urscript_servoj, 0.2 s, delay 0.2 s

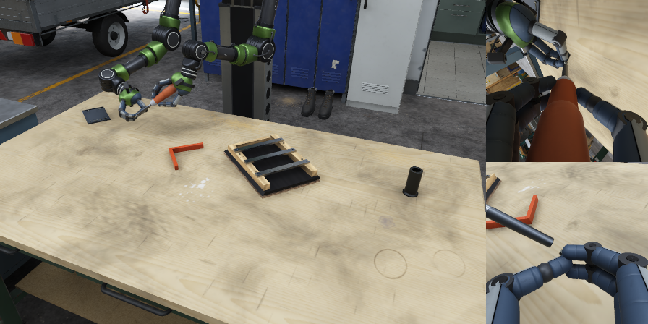R joints 18 15 63 68 -98 3, 619 -175 80, 66 60 -44, 66 -75 -2, 0, tips 0 -3 129, 12 4 131, -12 4 131. L joints -25 9 98 -4 -80 -59, 578 -79 159, 38 -73 -57, 22 67 -71, 19, tips 0 16 144, 12 -21 146, -12 -19 146. Torso joints 658. Base. Camera 1759 776 764, -78 -33 -53, -39 92 0
servoj([0.3145, 0.2572, 1.1016, 1.1944, -1.7094, 0.0446]) # right
rq_move(255) # right
set_thumb([0.000, -0.003, 0.129]) # right
set_index([0.012, 0.004, 0.131]) # right
set_middle([-0.012, 0.004, 0.131]) # right
servoj([-0.4339, 0.1563, 1.7030, -0.0654, -1.3899, -1.0216]) # left
rq_move(216) # left
set_thumb([0.000, 0.016, 0.144]) # left
set_index([0.012, -0.021, 0.146]) # left
set_middle([-0.012, -0.019, 0.146]) # left
set_torso([0.658])
set_base([0.000, 0.000, 0.0000])

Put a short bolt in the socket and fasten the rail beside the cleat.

servoj([0.3170, 0.2573, 1.0970, 1.1924, -1.7106, 0.0397]) # right
set_thumb([0.000, -0.002, 0.128]) # right
set_index([0.012, 0.002, 0.130]) # right
set_middle([-0.012, 0.002, 0.130]) # right
servoj([-0.4336, 0.1565, 1.7047, -0.0655, -1.3925, -1.0221]) # left
rq_move(247) # left
set_thumb([0.000, -0.004, 0.134]) # left
set_index([0.012, -0.003, 0.140]) # left
set_middle([-0.012, -0.003, 0.140]) # left
set_base([0.000, 0.000, -0.0002])
